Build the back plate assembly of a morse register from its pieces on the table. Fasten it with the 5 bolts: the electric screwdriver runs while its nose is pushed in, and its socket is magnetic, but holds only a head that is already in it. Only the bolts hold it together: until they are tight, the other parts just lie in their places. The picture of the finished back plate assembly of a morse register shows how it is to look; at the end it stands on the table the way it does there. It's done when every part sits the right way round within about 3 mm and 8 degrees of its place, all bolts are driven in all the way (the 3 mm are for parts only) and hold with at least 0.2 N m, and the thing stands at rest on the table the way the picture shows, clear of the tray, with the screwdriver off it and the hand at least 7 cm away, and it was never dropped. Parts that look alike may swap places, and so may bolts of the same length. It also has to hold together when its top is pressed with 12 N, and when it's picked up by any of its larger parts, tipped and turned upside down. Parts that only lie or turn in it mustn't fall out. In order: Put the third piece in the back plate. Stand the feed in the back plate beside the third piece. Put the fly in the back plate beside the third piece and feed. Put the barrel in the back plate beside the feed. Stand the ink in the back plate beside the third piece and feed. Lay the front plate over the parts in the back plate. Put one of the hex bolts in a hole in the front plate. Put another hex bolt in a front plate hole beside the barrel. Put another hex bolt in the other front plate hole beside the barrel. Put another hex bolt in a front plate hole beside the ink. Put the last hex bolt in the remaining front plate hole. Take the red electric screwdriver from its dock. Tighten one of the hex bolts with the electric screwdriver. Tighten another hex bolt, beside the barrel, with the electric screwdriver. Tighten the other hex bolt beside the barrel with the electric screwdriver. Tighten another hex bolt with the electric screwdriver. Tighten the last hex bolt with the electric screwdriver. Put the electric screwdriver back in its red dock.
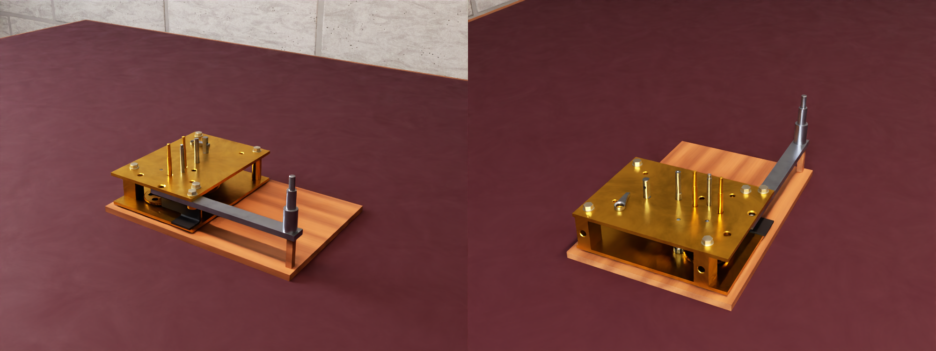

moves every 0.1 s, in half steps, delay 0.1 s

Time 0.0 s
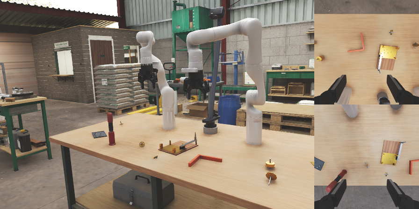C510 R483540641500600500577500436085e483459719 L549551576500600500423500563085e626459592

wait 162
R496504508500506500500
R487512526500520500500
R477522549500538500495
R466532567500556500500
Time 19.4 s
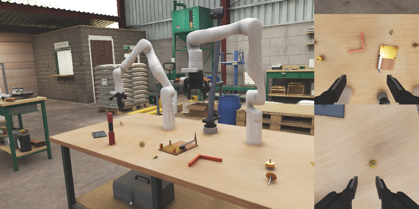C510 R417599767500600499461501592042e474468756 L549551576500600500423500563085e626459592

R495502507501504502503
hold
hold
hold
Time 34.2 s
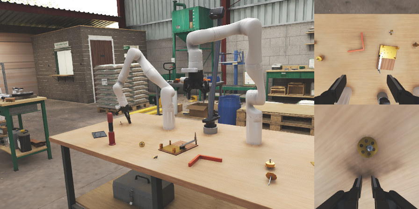C510 R431623775523597507475499597022e455480758 L549551576500600500423500563085e626459592

R464472487506528501500
R459494489508540501500
R454508487511546501500e466522483
R456510486511544501500
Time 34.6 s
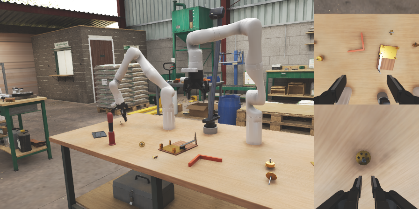C510 R424620773523597506497495600022e454480754 L549551576500600500423500563085e626459592

R459508489507530502500
R465510492503514500500
R472510494
R481506495
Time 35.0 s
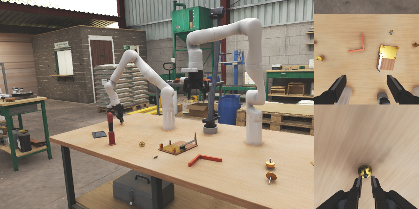C510 R416622771524597506515490598022e447484752 L549551576500600500423500563085e626459592

R489502499
R496502498500500500478
hold
hold
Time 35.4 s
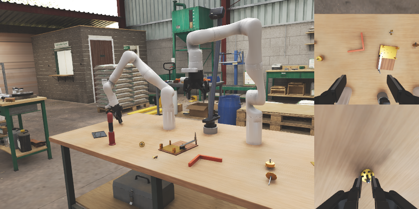C510 R414622770524597506515490598008e445486751 L549551576500600500423500563085e626459592

hold
hold
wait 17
R500492500 L505504493500494500500
R503478500 L515514480500480500500
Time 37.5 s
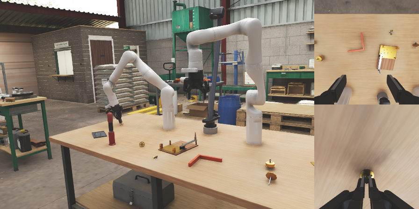C510 R414622770524597506515490598007e445486751 L549551576500600500423500563085e626459592

R505460496 L530526466500462500497
R512450486498498501500 L541536455500444500500
R521450465498494501500 L548540447500436500495
R536466439498488501500 L553544441500434500500
